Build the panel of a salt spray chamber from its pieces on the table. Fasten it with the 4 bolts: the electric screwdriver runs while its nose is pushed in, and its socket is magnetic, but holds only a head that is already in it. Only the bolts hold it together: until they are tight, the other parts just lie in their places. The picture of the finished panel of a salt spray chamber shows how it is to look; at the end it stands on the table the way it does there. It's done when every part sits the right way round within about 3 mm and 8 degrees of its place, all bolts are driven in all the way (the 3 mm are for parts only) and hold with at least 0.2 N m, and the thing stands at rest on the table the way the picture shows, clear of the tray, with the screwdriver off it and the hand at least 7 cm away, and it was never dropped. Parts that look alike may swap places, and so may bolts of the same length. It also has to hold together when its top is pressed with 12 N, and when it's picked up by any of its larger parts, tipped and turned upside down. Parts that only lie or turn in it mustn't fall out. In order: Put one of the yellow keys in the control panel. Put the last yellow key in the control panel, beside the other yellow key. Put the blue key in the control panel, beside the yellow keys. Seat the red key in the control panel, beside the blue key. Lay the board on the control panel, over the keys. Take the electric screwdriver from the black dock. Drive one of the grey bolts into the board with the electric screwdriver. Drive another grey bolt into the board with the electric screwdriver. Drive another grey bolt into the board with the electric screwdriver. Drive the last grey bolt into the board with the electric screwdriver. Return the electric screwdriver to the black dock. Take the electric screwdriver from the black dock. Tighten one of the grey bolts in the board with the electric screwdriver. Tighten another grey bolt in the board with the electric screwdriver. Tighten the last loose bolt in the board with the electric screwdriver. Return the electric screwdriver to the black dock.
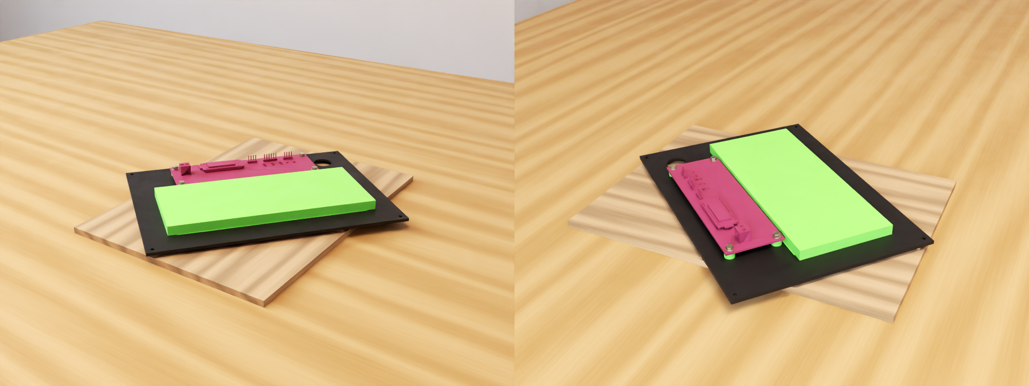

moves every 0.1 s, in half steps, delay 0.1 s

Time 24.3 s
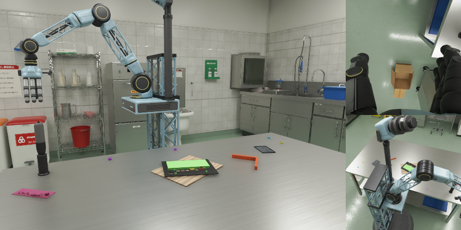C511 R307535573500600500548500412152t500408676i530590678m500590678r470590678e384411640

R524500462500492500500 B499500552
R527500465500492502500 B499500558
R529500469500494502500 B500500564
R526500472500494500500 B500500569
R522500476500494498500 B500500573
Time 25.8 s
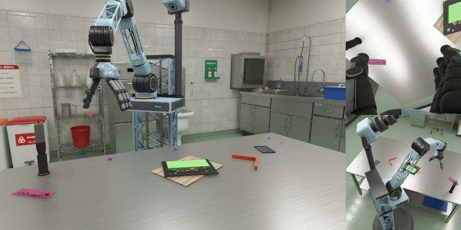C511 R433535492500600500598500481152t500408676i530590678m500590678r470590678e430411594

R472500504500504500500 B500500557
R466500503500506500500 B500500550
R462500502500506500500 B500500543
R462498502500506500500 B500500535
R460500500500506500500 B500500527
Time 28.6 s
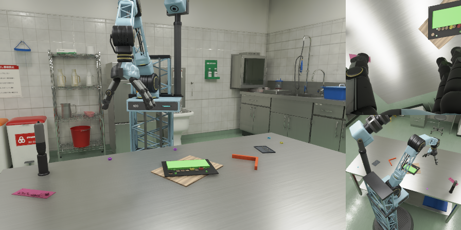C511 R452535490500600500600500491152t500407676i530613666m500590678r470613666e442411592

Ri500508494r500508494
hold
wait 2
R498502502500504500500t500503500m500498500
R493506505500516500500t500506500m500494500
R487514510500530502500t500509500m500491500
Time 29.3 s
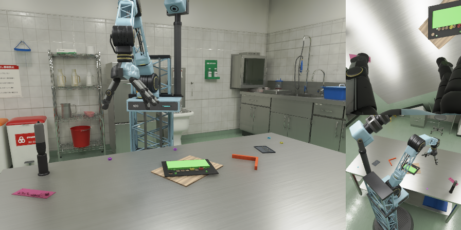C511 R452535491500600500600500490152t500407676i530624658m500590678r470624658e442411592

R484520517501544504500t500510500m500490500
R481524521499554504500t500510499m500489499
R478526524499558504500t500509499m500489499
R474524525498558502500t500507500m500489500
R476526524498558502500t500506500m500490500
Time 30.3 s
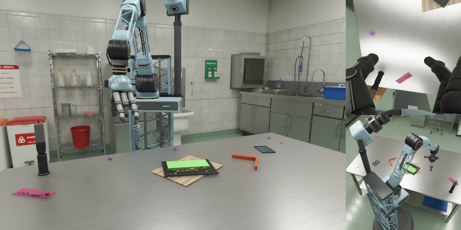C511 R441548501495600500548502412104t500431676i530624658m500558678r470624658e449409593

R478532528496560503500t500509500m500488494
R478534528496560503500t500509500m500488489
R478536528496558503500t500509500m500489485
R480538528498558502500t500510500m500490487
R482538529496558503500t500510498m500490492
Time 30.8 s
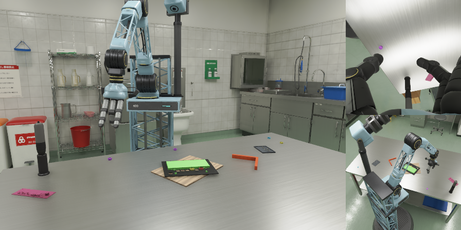C511 R435558509494600501495500400072t500443676i530624658m500538668r470624658e452410592

R482540529496558503500t500510494m500490497
R480542529496560503500t500511489m500490499
R480542528496560503500t500511485m500495500
R482542529496558503500t500511487m500495500
R482542529496558503500t500510491
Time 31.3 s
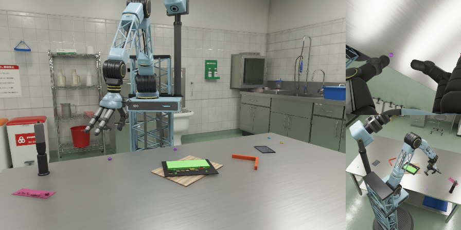C511 R430568516493600502443497418042t500459666i530624658m500525660r470624658e455412588

R480544529496558501500t500508496
R480544529496560501500t500507499
R483542531496560501500t500506501
R485544531496558501500t500506501
R483548533496558501500
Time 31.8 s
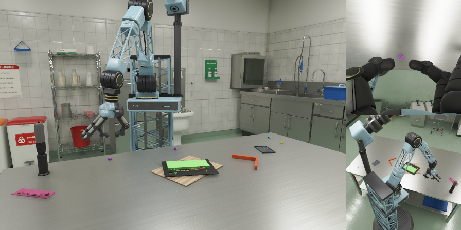C511 R425580524493600502408495460027t500471657i530624658m500522660r470624658e458416582

R483550533496558501500t500500499m500498499
R483550533496560501500t500503498i500498501m500491497r500498501
R483550531496560501500t500507496i500495505m500486493r500495505
R483552531496558501500t500509496i500491507m500485493r500491507
R485554531498558500500t500500502i500505496m500507503r500505496
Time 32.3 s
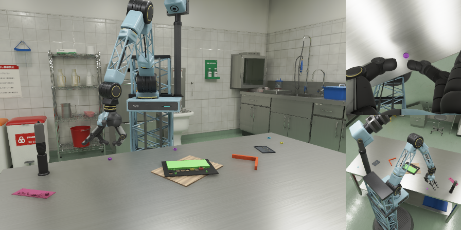C511 R421592532494600503401494509019t500475657i530622660m500518658r470622660e458422574

R486554529498556498500t500497503
R490552524498546498500
R495544517498526500500
R499534508498510500500
hold
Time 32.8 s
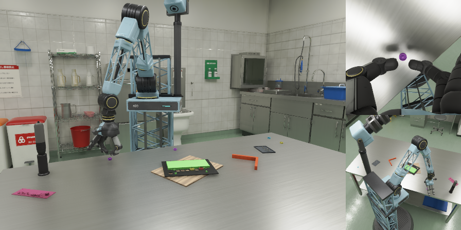C511 R417607539496600503417495555021t500477658i530623659m500521660r470623659e453430565

hold
R500498500
hold
hold
hold
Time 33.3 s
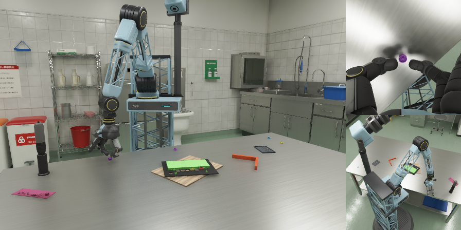C511 R417609539496600503417495556022t500476658i530623659m500522660r470623659e451431564

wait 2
R500502500
R500508500
R500514500
R500516500
R500514502
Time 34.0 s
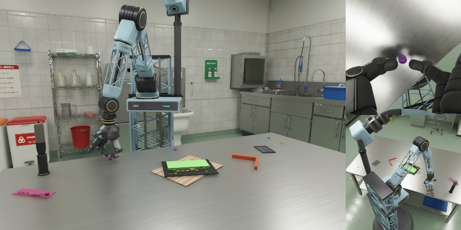C511 R417610539496600503417495556022t500476658i530623659m500522660r470623659e450433563

R500508502
hold
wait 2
Rt500502500m500499500
Rt500506500m500496500
Rm500495500
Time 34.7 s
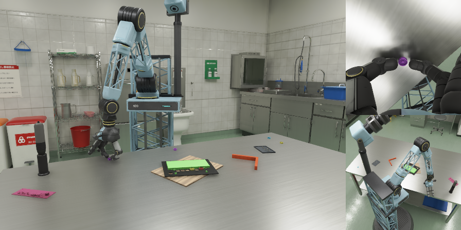C511 R417612539496600502417495556021t500477658i530623659m500521660r470623659e449434562

Rm500495500
Rt500503500m500495500
Rt500498500m500499500
Rt500500499i500500499m500496498r500501499
Rt500501498i500497503m500495497r500497503
Rt500503498i500494505m500494497r500494505
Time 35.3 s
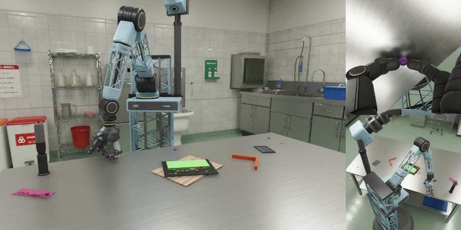C511 R417612539496600502417495556013t500480658i530622659m500517660r470623659e449434562

R500490500i500494504r500493506
R500478500i500493505r500492506
R500470502i500492506r500493505
R500472502i500492505r500494505
R500482500i500492505
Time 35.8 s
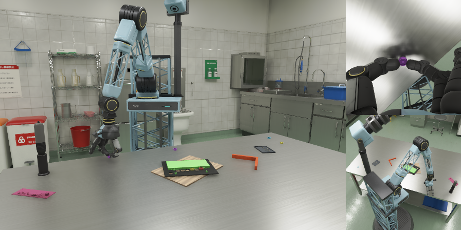C511 R418609540496600502417495556012t500480658i530613667m500516660r470611668e451431564

R500492500i500496503r500500499
Rt500504498i500494503r500498501
Rr500495503
Ri500501499r500492504
Rr500494503
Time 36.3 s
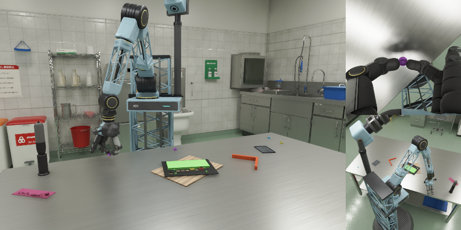C511 R418606540496600502417495556012t500480658i530601675m500516660r470607671e452429566

Rr500496502
Rr500495502
hold
hold
Rr500497501
R507498495500498500500
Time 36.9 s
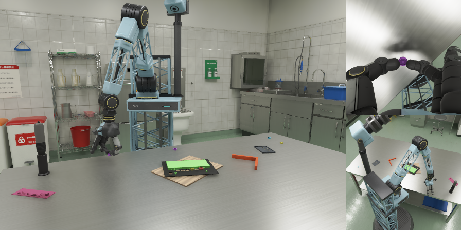C511 R418606540496600502417495556012t500480658i530603673m500516660r470596675e452429566

R522494486500494500500
R544486473500490500500
R565480461500486498500
R580476453502482498500
R583476452502480500500
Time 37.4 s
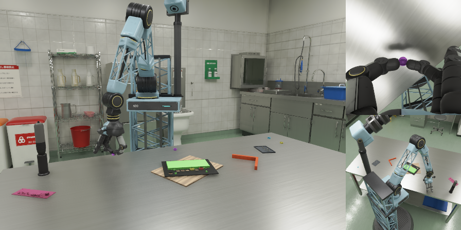C511 R426604534497600502413496550012t500480658i530603673m500516660r470595676e460428567

R587478451502478500500
R586482456500480498500
R586486454500480498500
R590488453500480500500
R592490453502480502500m500495498
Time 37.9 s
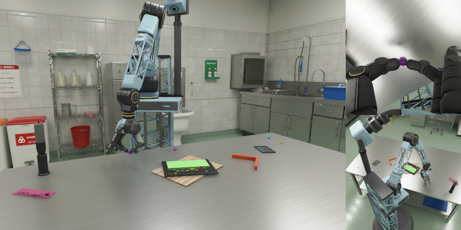C511 R449598522497600502406496533012t500480658i530603673m500516660r470595676e478428570

R592494455500480502500
R590500457500480502500
R591504459500480502500
R593508459500480502500
R593508459498482502500
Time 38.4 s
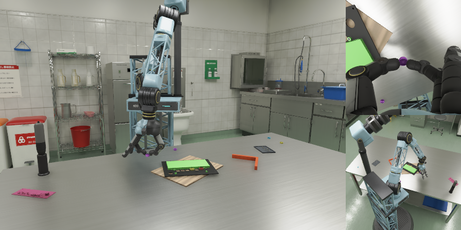C511 R473597510494600503401494515012t500481658i530603673m500516660r470595676e495432571

R593510459498482502500
R593512461498482502500
R589518463497482505500
R586522468497484505500
R567526477498488502500
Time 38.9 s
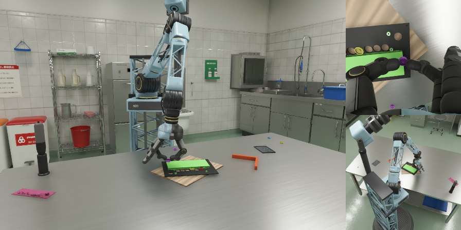C511 R497601500491600501400491498012t500481658i530603673m500516660r470595676e510441571

R535530488498494500500
R507526495
R500512498
hold
hold
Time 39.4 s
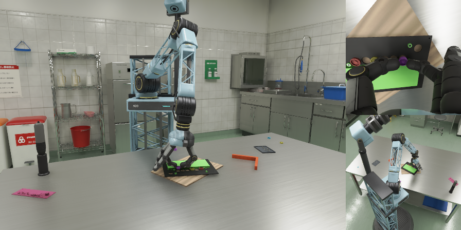C511 R507607497489599499401489493012t500481658i530603673m500516660r470595676e516448569

hold
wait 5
R500502502
R498508502
R498512502
R498512502
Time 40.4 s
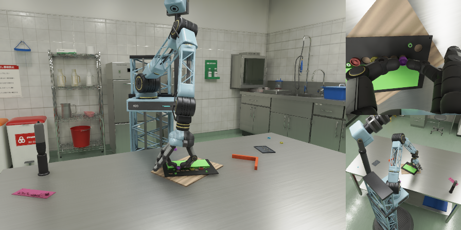C511 R507607497489599499401489493012t500481658i530603673m500516660r470595676e516448569

R500508502
hold
hold
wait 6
Rt500502499i500503498m500496499
Rt500501500i500501499m500499500
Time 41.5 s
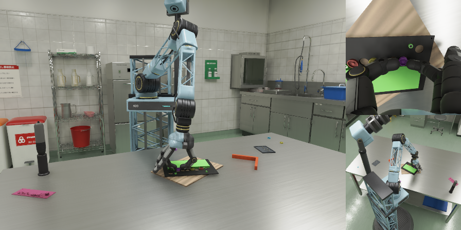C511 R506609497489599499401489493012t500481658i530603673m500516660r470595676e516449569

R500498500t500499500i500501500m500501500
R500496500
Rt500498500m500502500
R498498502t500497500i500510494m500504500r500511494
Ri500513491r500520489
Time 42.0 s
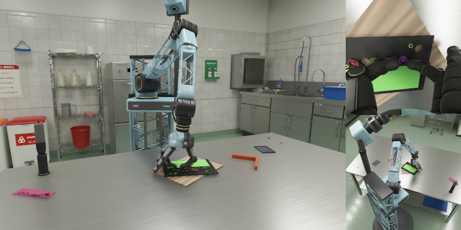C511 R507609497489599499401489493014t500479658i530603673m500517660r470595676e516448569

Ri500516489r500518490
R500500500i500514489r500515490
Rr500512491
Rr500510492
Ri500505496r500507494
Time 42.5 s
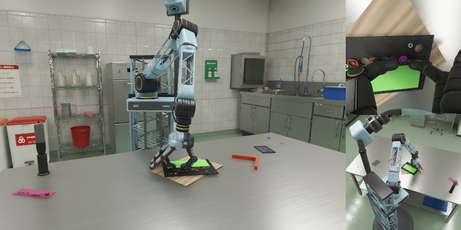C511 R506609497489599499401489493019t500477658i530620662m500520660r470619661e516448569

Rr500504497
Ri500504496
hold
R500498500t500499500m500501500
R501486508500502500500
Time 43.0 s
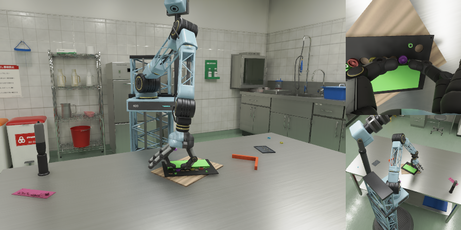C511 R506609497489599499401489493020t500477658i530624658m500520660r470625657e516448569

R501472518500508498500
R502466548499526494500
R502472577500542490500
R506478598500552490500
R507482604501556492500
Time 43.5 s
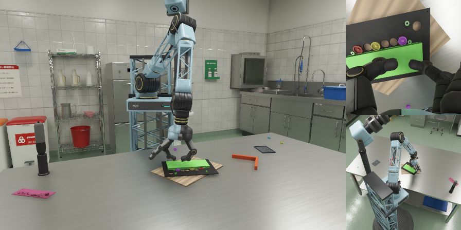C511 R507603507493600500401493510021t500477658i530624657m500521660r470625657e515440575

R505484607503556491500
R499488608503556493500
R497494608503556495500
R497498610504556497500
R499504609504554499500
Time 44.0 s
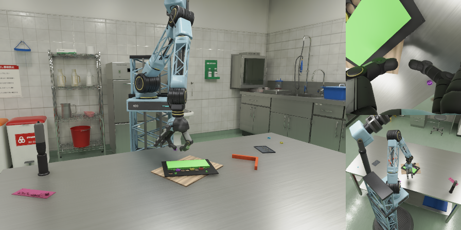C511 R508599535501600502419500558021t500477658i530624657m500521660r470625657e513428588

R497508608504554501500
R495510608505554503500
R491514607505552503500
R490518603505550505500
R491524595505546505500
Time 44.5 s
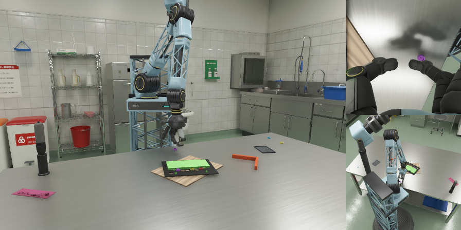C511 R506602566501600504462497592021t500477658i530624657m500521660r470625657e514422597

R495532568503532506500
R493534534503514504500
R495524509
R498510502502500500500
R500502500
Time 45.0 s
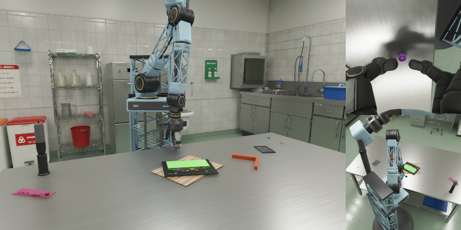C511 R504609578499600505481494598021t500477658i530624657m500521660r470625657e513425592

hold
hold
hold
hold
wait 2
R498506500
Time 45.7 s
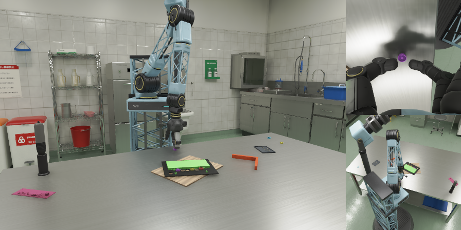C511 R505609578499600506481494598021t500477658i530624657m500521660r470625657e513426592

R498514498498500498500
R498518498e440508443
R498516498e440510445
Re457508462
R500502500500502500500
